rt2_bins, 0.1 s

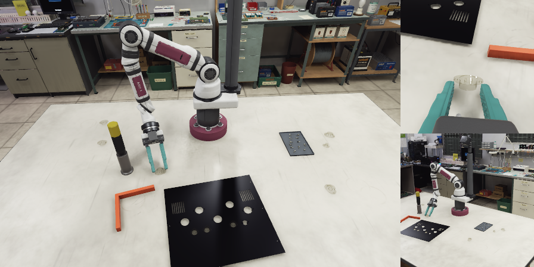R 248 -193 16, 75 22 -63, 28 -96 0, 36. Camera 883 -28 675, -78 -1 -62, 2 100 -3

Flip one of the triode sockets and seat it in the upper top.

0 128 128 128 128 128 129 255
